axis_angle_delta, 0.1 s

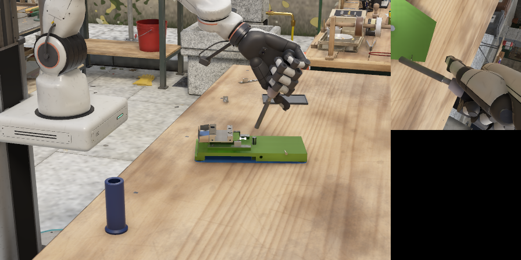R 734 -125 952, 53 -67 -51, 65 72 -27, 0, tips 94 135 113, 31 51 94, 8 50 80, -17 50 76, -40 58 88. Base. Camera 948 -1615 1415, -27 90 -34, 96 29 0

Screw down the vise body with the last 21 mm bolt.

position: 0.5 -1.2 -0.7; rotation: 0.07 0.49 -0.87 9.2; thumb: -0.3 0.1 0.0; index: 0.0 0.1 -0.3; middle: 0.0 0.2 -0.1; ring: -0.1 0.2 -0.2; little: 0.0 0.1 -0.1
base: 0.0 0.0 0.0
